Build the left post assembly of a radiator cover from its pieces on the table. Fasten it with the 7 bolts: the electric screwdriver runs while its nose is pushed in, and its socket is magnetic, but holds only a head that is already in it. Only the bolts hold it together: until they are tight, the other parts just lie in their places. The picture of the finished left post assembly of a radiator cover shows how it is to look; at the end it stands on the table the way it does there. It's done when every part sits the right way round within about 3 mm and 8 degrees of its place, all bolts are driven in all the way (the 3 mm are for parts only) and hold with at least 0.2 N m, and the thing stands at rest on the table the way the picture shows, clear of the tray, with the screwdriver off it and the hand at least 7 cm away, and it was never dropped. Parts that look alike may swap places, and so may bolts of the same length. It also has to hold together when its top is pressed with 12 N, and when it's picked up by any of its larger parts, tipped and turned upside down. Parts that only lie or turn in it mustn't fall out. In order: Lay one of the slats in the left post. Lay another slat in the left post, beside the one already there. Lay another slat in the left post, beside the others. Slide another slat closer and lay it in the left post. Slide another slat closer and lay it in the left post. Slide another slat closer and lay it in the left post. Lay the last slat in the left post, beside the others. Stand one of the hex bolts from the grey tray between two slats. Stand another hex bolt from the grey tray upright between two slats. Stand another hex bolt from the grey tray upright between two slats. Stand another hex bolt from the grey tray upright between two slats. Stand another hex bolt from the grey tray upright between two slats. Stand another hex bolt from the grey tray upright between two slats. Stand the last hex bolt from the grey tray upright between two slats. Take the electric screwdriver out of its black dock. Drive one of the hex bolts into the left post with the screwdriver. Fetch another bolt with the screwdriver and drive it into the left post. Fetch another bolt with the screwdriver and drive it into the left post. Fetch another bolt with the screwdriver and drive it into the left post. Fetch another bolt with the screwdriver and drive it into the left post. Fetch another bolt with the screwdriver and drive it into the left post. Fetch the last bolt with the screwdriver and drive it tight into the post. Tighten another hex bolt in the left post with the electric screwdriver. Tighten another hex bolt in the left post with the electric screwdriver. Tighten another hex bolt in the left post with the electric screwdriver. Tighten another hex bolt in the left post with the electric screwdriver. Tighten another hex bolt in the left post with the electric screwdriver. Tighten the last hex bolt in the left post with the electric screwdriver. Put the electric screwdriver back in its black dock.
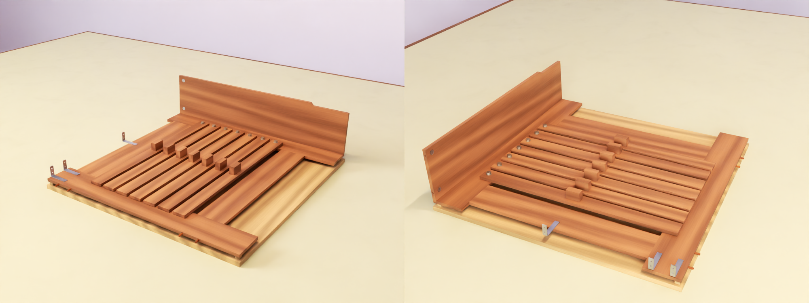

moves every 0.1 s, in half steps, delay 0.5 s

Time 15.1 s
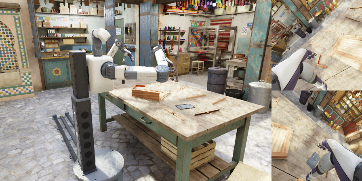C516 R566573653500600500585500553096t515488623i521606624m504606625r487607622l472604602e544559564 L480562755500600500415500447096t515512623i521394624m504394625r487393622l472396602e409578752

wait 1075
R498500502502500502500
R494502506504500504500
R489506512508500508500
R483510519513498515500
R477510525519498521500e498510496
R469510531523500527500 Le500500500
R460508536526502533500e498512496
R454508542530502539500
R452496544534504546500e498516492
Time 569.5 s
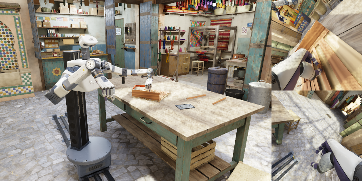C516 R459587511500600500578500437021t515522625i515572625m507543575r490540566l479539559e372586531 L535641730524596485550501586003t516466624i516442624m507455564r490458557l478459552e464599782

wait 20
Lt501494499
hold
hold
Lt501494498
hold
hold
hold
hold
hold
hold
hold
hold
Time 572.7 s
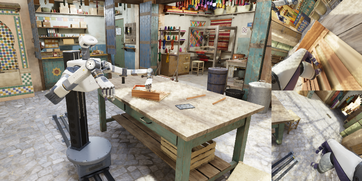C516 R459587511500600500578500437021t515522625i515572625m507543575r490540566l479539559e372586531 L535641730524596486550501586002t516465624i516442625m507455564r490458557l478459552e464599782

hold
hold
hold
hold
hold
hold
hold
hold
hold
hold
hold
hold
hold
hold
hold
hold
Lt502495499
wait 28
L498502502
hold
Li500504499
Lt501498500i500502500
Lt500501500i500499500
L500500500t500503500i500497500
Lt500505500i500495500
Lt500508500i499493500m500501504r500501502l500501502
Lt500509500m500501507r500501504l500501504
Lt500508500i500496500m500501507r500501505l500501505
Lt500506500i500496500m500500502r500501506l501501505
L500500500i500495500m500500502
Lt500501500m500500503
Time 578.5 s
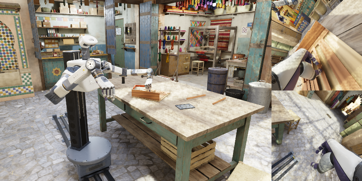C516 R459587511500600500578500437021t515522625i515572625m507543575r490540566l479539559e372586531 L535641730524596486550501586005t515467624i516440625m507455564r490458557l478459552e464599782

Lr500500501l500500501
Lr500500501
L500496500
L500490500
L500482500
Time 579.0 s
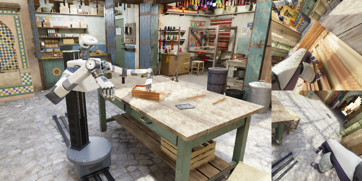C516 R459587511500600500578500437021t515522625i515572625m507543575r490540566l479539559e372586531 L535641730524596485550501586020t515478624i515431625m507456571r490460565l479461558e464599782

L498476500
L498472500
L500472500
L502480500
hold
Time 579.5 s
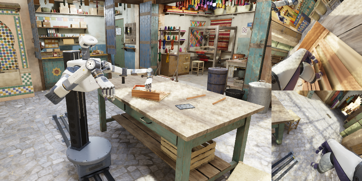C516 R459587511500600500578500437021t515522625i515572625m507543575r490540566l479539559e372586531 L535640730524596485550501586021t515478624i515428625m507456574r490460566l479461559e464598782

hold
hold
hold
hold
hold
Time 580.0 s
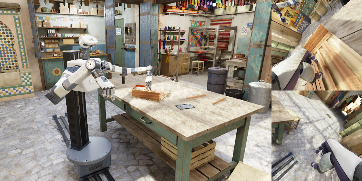C516 R459587511500600500578500437021t515522625i515572625m507543575r490540566l479539559e372586531 L535634730524596485550501586021t515478624i515428625m507456574r490460566l479461559e464596783

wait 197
L500484500
L500462500
L500440500
L498428500
L498436500
L500452500
L502474500
hold
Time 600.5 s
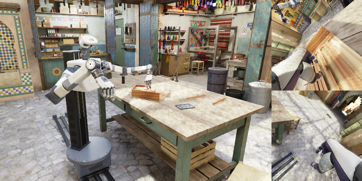C516 R459587511500600500578500437021t515522625i515572625m507543575r490540566l479539559e372586531 L535629730524596486550501586021t515478624i515428625m507456574r490460566l479461559e465595783

hold
hold
hold
hold
B501499499
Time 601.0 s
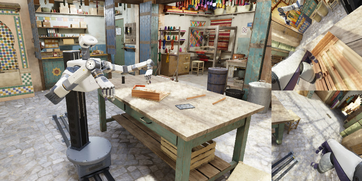C516 R459587511500600500578500437021t515522625i515572625m507543575r490540566l479539559e372586531 L535617730524596486550501586021t515478624i515428625m507456574r490460566l479461559e467592783

B507495493
B518488483
B530480472
B540474463
B548470457
L500500498 B552470454
B553472453
B550476456
